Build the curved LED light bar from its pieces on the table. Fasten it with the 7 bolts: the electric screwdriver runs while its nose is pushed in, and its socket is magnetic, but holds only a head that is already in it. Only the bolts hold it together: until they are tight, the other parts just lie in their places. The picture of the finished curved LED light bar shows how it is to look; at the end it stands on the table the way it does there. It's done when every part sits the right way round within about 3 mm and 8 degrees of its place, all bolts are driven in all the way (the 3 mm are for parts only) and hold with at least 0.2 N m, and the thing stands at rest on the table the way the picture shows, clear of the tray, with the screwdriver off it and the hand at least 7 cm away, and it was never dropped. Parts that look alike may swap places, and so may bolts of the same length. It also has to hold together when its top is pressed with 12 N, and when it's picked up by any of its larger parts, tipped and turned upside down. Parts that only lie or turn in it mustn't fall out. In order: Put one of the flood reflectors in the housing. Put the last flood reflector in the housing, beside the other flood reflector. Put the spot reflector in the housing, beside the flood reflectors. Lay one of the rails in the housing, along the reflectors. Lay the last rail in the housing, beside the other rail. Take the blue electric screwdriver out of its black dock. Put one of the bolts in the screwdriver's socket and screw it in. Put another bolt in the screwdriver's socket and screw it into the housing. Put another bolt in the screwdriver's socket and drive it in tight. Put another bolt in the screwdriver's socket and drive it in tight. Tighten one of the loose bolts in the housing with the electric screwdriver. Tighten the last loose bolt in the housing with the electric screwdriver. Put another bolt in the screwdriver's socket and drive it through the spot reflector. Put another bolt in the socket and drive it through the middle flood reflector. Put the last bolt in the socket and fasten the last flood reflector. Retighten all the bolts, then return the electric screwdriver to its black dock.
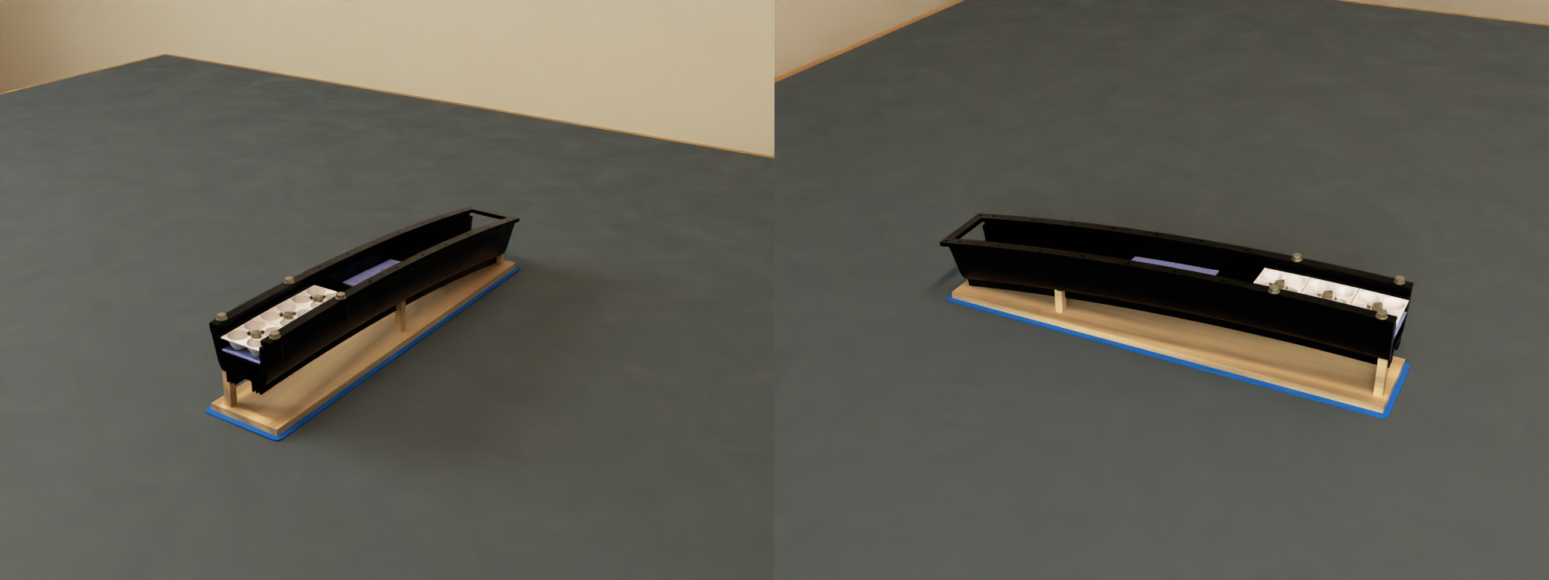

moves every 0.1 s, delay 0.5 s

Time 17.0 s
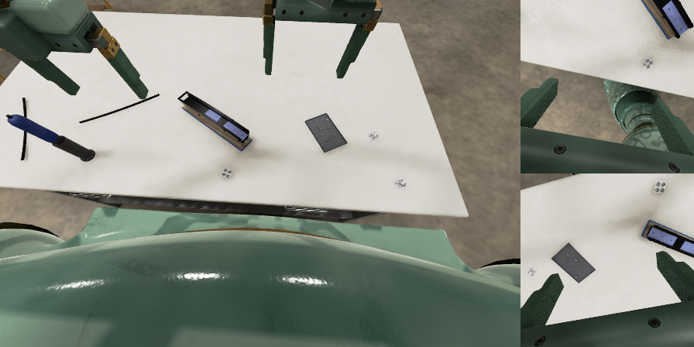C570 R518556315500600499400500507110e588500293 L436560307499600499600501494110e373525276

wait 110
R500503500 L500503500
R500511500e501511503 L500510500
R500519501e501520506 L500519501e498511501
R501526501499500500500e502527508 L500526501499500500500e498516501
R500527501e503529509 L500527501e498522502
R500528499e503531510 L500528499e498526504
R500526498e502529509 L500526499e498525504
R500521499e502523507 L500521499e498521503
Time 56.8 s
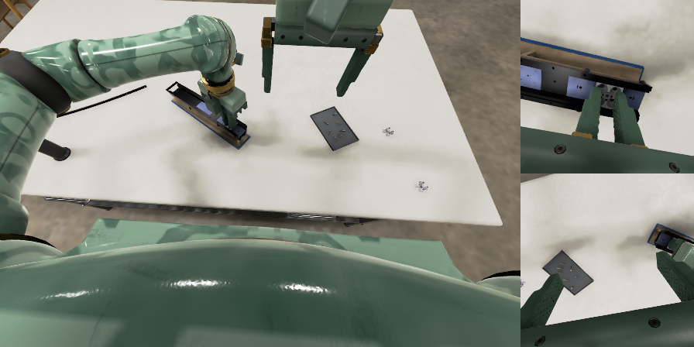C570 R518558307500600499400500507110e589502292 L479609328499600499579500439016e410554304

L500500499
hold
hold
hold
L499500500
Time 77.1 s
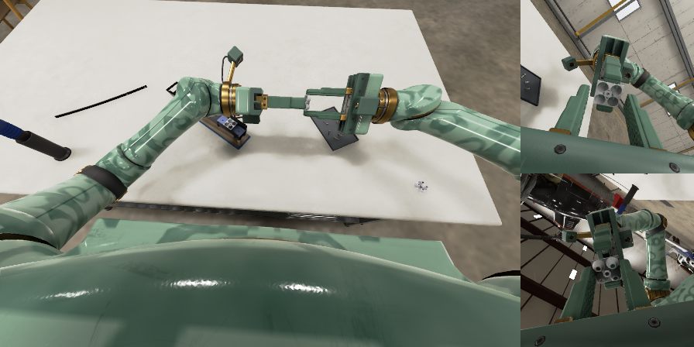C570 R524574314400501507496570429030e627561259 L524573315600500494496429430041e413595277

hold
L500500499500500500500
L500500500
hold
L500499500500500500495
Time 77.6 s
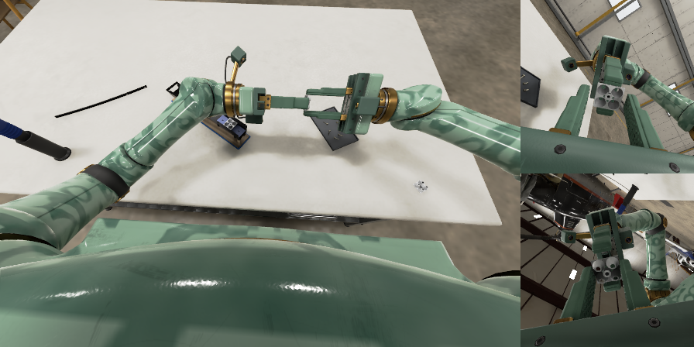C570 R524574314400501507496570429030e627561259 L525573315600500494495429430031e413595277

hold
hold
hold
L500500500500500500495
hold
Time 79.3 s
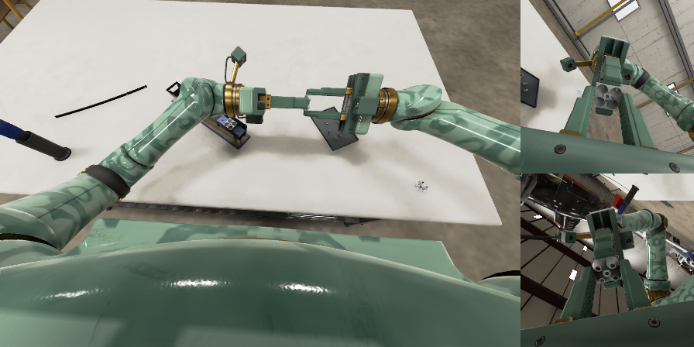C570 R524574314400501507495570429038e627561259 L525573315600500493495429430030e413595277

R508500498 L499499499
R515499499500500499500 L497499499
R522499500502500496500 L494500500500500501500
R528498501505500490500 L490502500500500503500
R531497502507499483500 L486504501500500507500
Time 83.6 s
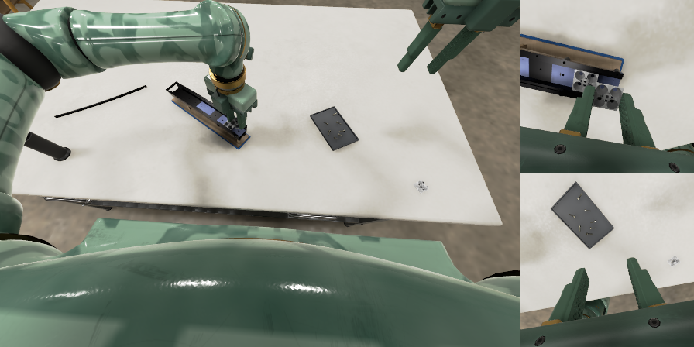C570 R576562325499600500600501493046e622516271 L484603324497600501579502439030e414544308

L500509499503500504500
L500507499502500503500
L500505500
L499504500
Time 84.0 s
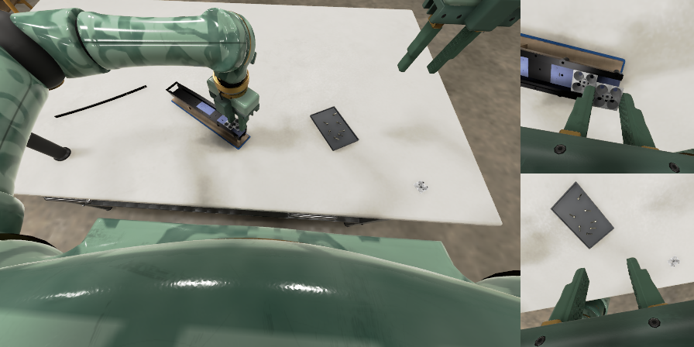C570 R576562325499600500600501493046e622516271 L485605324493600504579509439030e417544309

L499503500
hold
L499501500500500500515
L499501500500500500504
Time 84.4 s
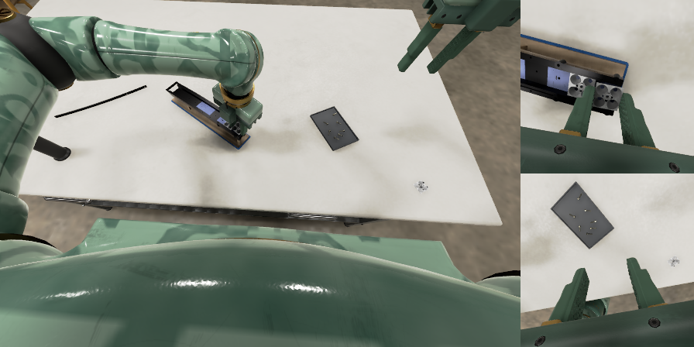C570 R576562325499600500600501493046e622516271 L485609324488599508578515440030e419545309

L499500499
L500496499
L500491499499500499505
L501486499498500497500
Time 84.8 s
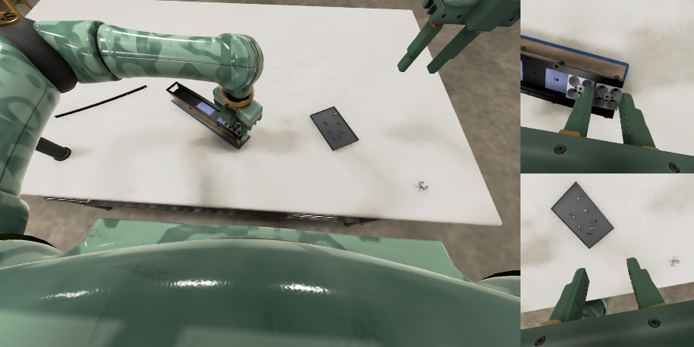C570 R576562325499600500600501493046e622516271 L485610324488599508578514440035e419546309

L501482499496500495517
L502480498494500493500e489498497
L502483498494500493500
L501491499
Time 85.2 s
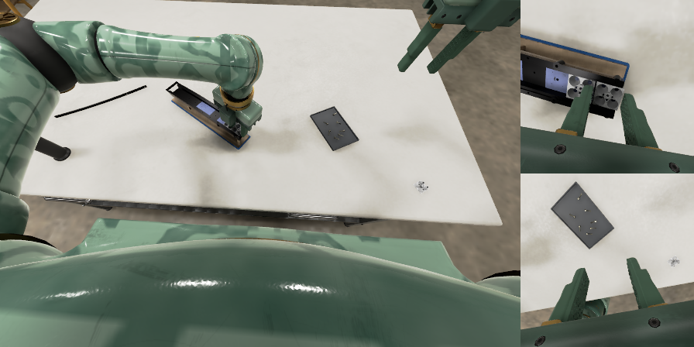C570 R576562325499600500600501493046e622516271 L485608324489599508578514440039e418545309

hold
hold
hold
hold
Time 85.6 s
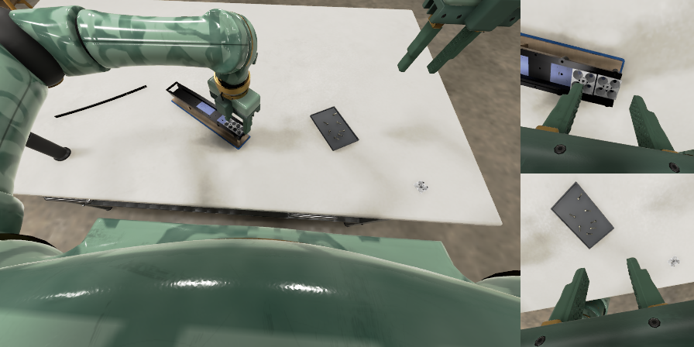C570 R576562325499600500600501493046e622516271 L485602323496600502579504439056e414543308

hold
hold
hold
hold
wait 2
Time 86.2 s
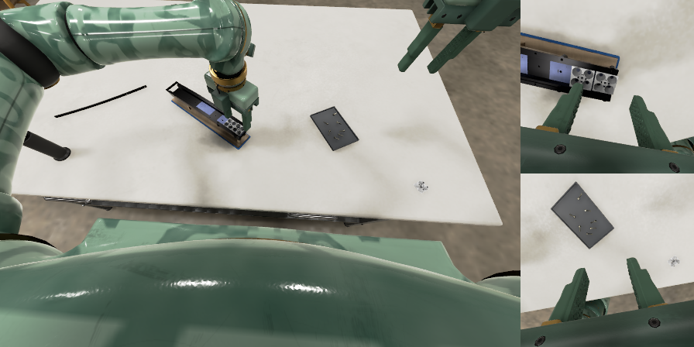C570 R576562325499600500600501493046e622516271 L485600323498600500579501439056e414543308

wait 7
L500500500
L499502500500500500487
L499505500
L499507500500500500486
L499509500
L499511500501500500487
L499511500
L500510500
L500507501500501501500
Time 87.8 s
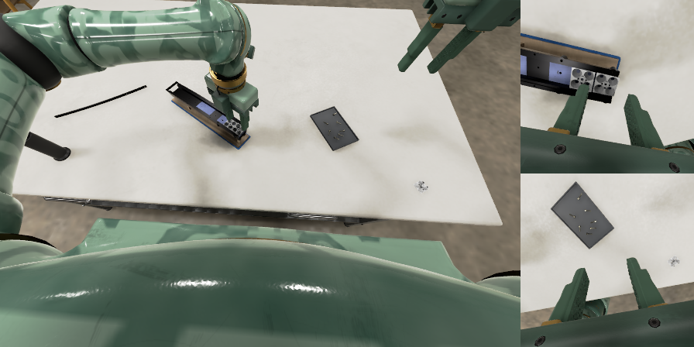C570 R576562325499600500600501493046e622516271 L485602323498600500579501439029e414544308

L500505500
L500503499
L500501499
hold
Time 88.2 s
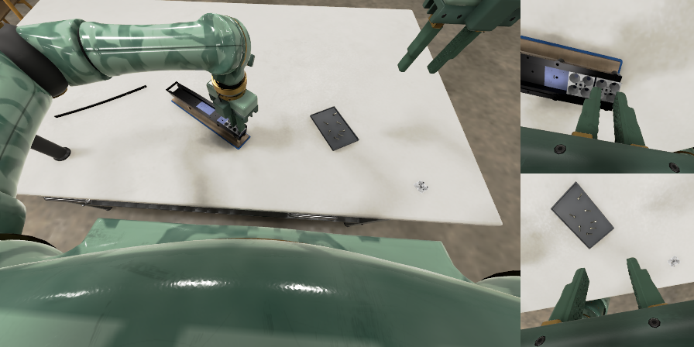C570 R576562325499600500600501493046e622516271 L485607324498600500579502439016e414547307

hold
hold
hold
L500500500
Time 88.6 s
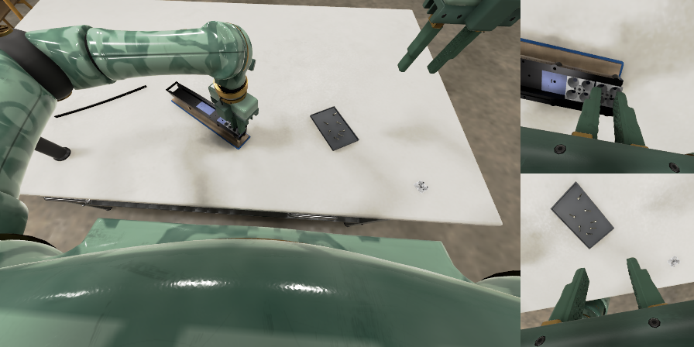C570 R576562325499600500600501493046e622516271 L485609324497600500579502438016e415548307

hold
L500501500
L500501500
L500502500
L500499499
hold
L500500500
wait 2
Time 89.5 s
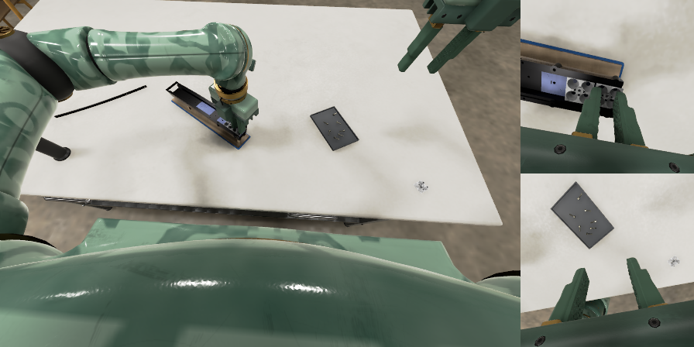C570 R576562325499600500600501493046e622516271 L485609324497600500579502438016e415549307

hold
hold
L499500500
L498500500501499500500
hold
L498500499
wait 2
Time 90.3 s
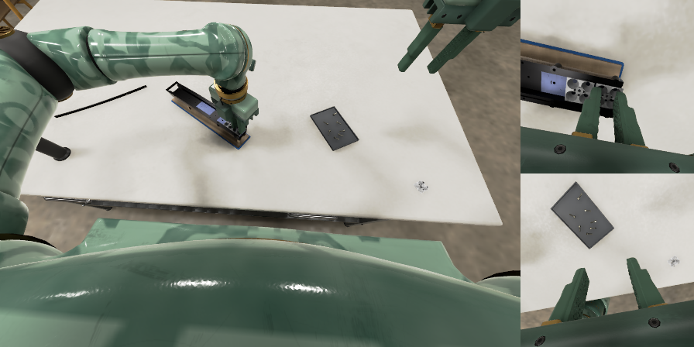C570 R576562325499600500600501493046e622516271 L485609324497600500579502438016e415548307

L500497500
L500494500500500500519
L500490499
L499487498500500500531
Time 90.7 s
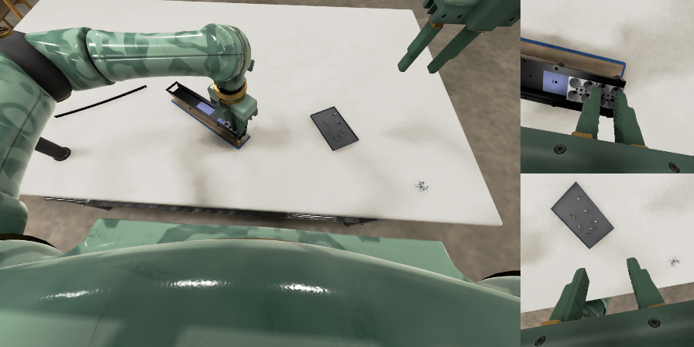C570 R576562325499600500600501493046e622516271 L484609324497600501579503439016e414548307

L499482499
L500480500
L500485499
hold
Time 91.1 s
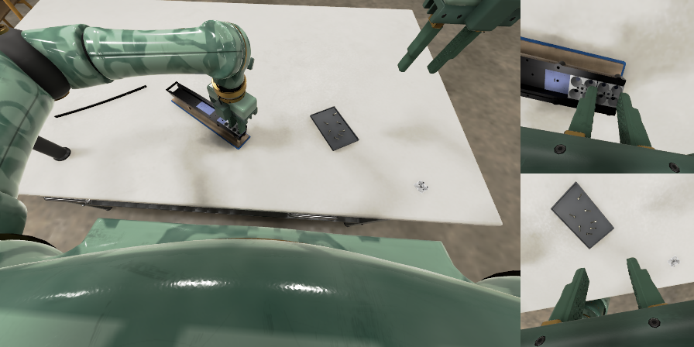C570 R576562325499600500600501493046e622516271 L484607324497600501579503439035e414547307

hold
L500500500
hold
hold
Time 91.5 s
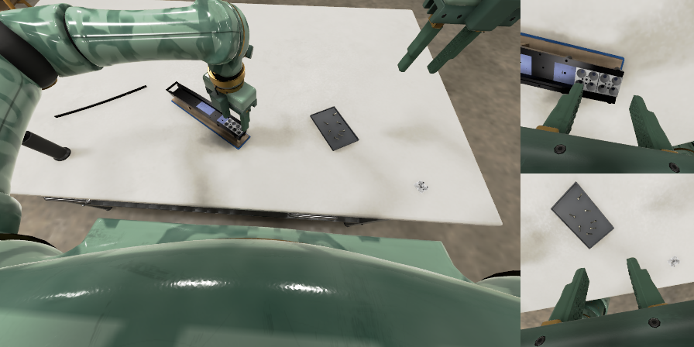C570 R576562325499600500600501493046e622516271 L484600324497600501579503439056e413542308

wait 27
R501500499 L499499500500501500500
R504504496500503500500 L494497502500504500500
R508509491500506500504 L487496504500508500500
R514516485500510500500 L476494506499515500500
R519523481500514500500 L466492508499521500500
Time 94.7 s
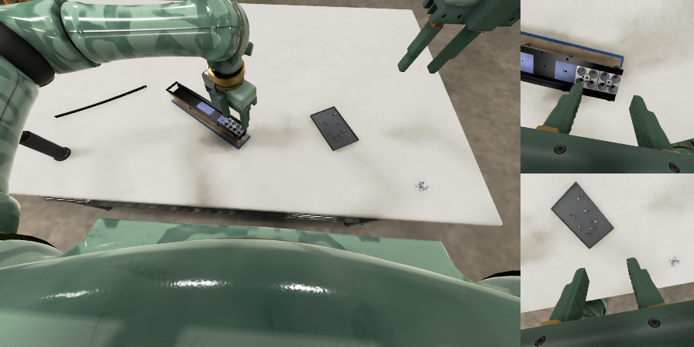C570 R576562325499600500600501493046e622516271 L484600324497600501579503439056e414542308

R524529476500518500500 L457489511499526500500
R527533473500520500500 L452487513499530500500
R529535471500521500500 L450487514499531500500
R529535471500521500500 L450488514500531500500e471505478
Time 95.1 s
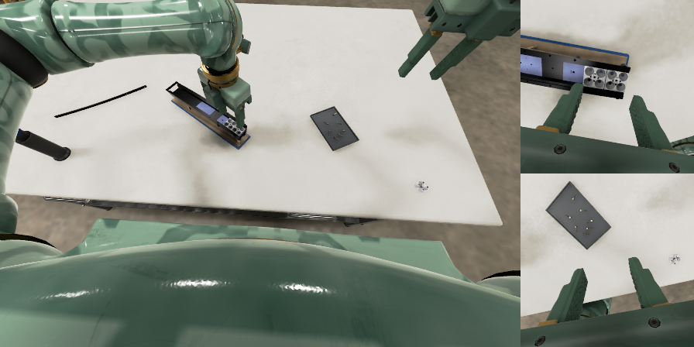C570 R580567320499600500598501482050e625519267 L477598326498600501568502427056e409542306

R529535472500521500500 L453488513500529500500
R529534472499521500500 L459489511500525500500
R530535471499521499500 L469492509500519501500
R531536471500522499505 L479495506500514501500
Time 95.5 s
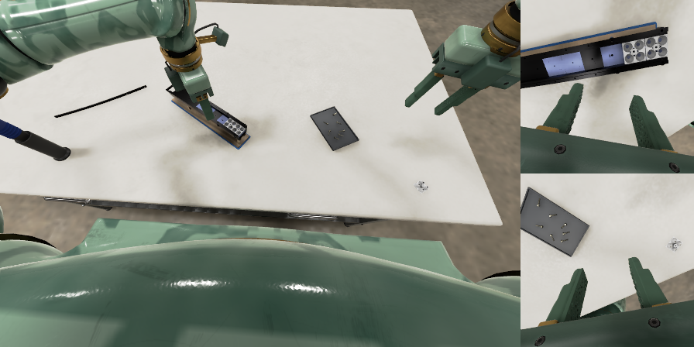C570 R590580311499600501591501458050e634528253 L459594331499600500537501407056e394542298

R530534471500521500500 L490498502
R529533472500520500497 L496499500500502500500
R527530475500518500500
R522525479500515500500
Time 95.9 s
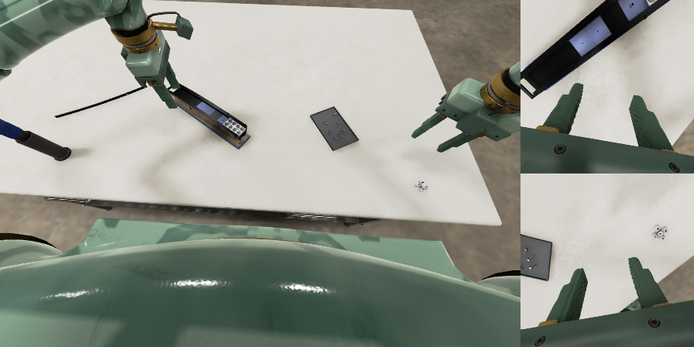C570 R604597297500600500570500429051e638534237 L441589336499600500498500400056e386544290

R512514488500509499500
R504504495
L500500500
hold
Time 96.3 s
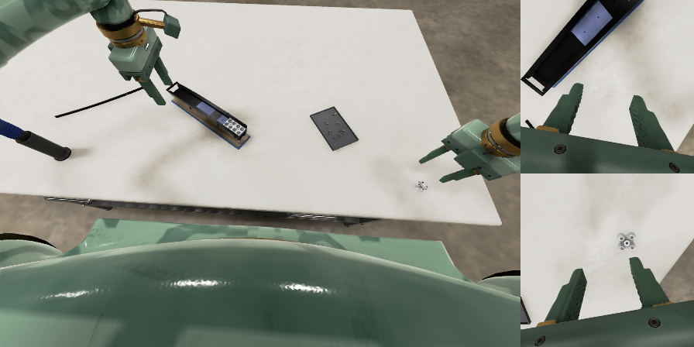C570 R616611286499600500548501412052e639537222 L439589336499600500494500400056e385544289

hold
hold
hold
hold
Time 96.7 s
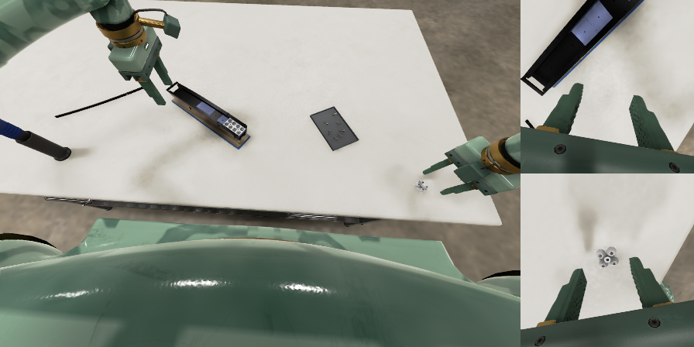C570 R618613284500600500543500410052e638537219 L439589336499600500494500400056e385544289

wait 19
R500501500
R499504500
R499509500500500500490
R499514500
R498517499
R498518499
R499516499
R500511499
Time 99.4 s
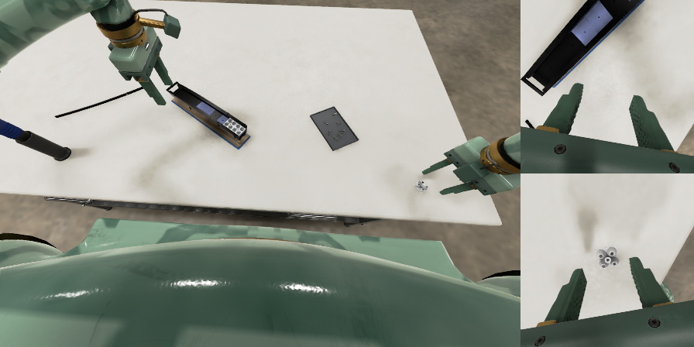C570 R617615284500600500543500410052e638537220 L439589336499600500494500400056e385544289

R500505500
hold
R500501500
R500501500500499501489
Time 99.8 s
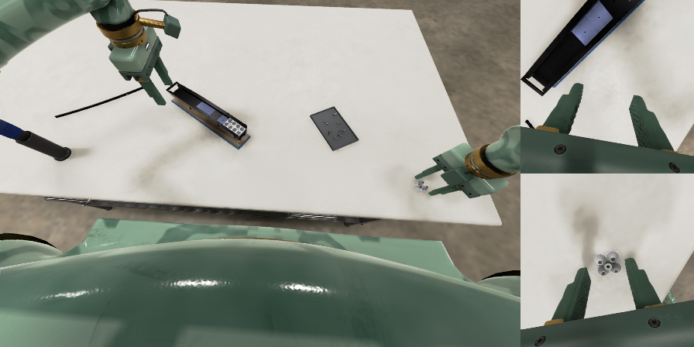C570 R617621284500600500543500410042e639538223 L439589336499600500494500400056e385544289

hold
hold
hold
R500501500501500500495
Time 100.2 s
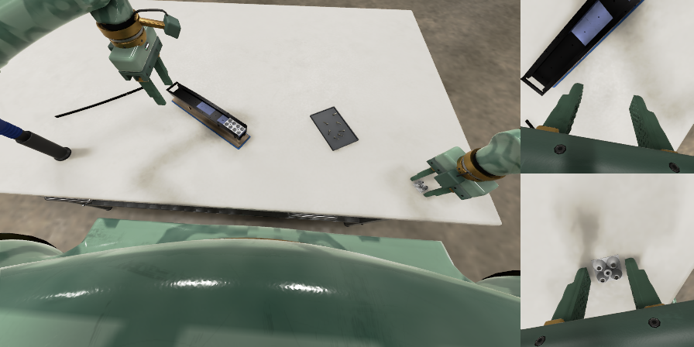C570 R617623284500600500543500410042e639538223 L439589336499600500494500400056e385544289

hold
R500501500500500500500
hold
R500501500500500500496
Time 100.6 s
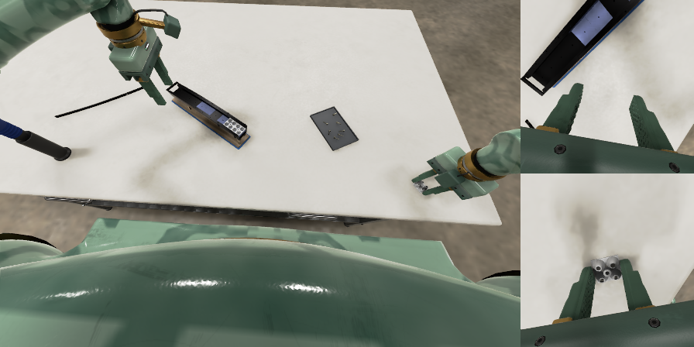C570 R617623284500600500544500410031e639538223 L439589336499600500494500400056e385544289

hold
hold
hold
hold
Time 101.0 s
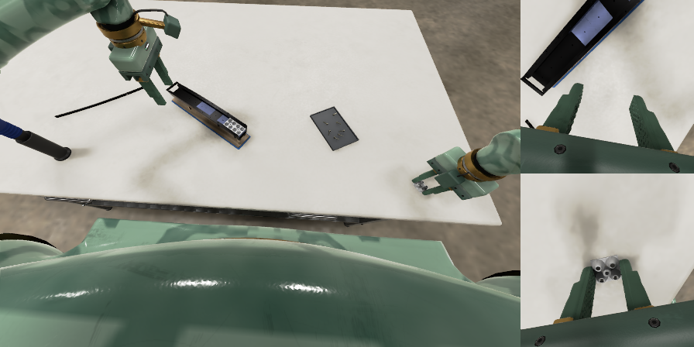C570 R617623284500600500544500410030e639538223 L439589336499600500494500400056e385544289

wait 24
R500499500 L504499498500499498500
R500496500 L510498496499497494500
R499491500 L520497493499494488503
R497486500500500501500 L532496490498491481500
R491482502500499505500 L544494487496488475495
R482479505501499509500e500502496 L555492485493485469500
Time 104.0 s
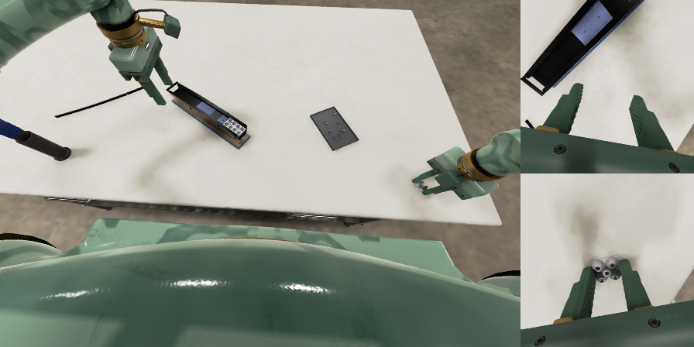C570 R617623284500600500544500410030e639538223 L440589336500600500495500400056e385544289

R470478509501498514500 L560490484490484466500
R458479513501497519500 L560488483488485465500
R450479516502496523500 L559486483487486464496
R446480516503496525500 L559486482486488464500
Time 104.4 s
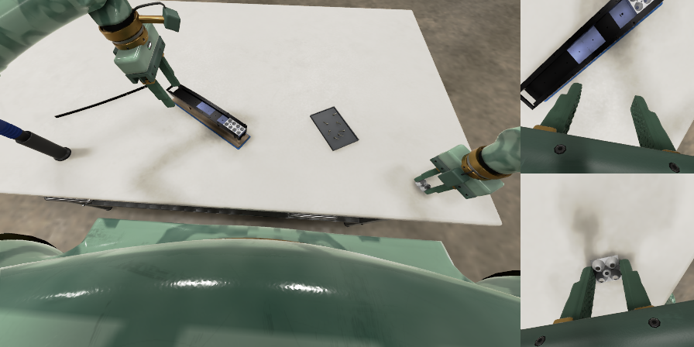C570 R616619284499600500544501410030e639537221 L450588333520598499505498400058e383547287

R445479517504496526500 L558486481484489464500
R445478517504497526500 L557485482482491464500
R445477516504497526500e499497521 L552485484482493466497
R445476515505497526500 L547486486484495470507
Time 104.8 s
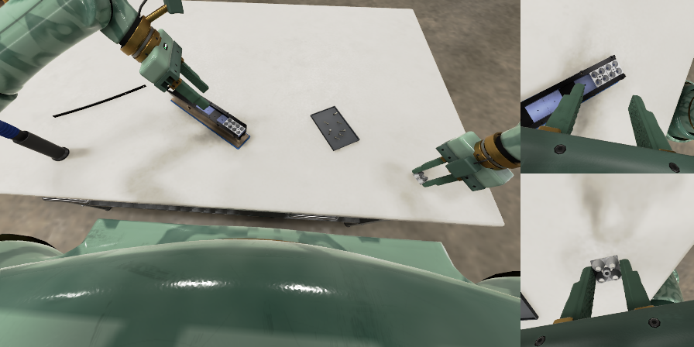C570 R602609288477597502546512412030e639537224 L475582326563578495521477405049e383556284

R446476516505497526500 L538489488486497475500
R447476516505498526500e496502527 L528494491489498481500
R448476517505498526500 L516496496494499489500
R448475517506498525500 L507498498498499495500
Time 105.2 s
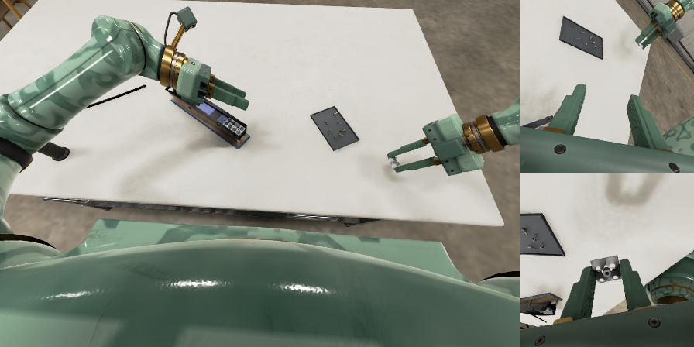C570 R576600296440580504541535416030e639537232 L501576318595530492512442419046e390574281

R448476516506499526500
R449475517506500526500e488518533
R453475516505500524500
R458476514505500521500
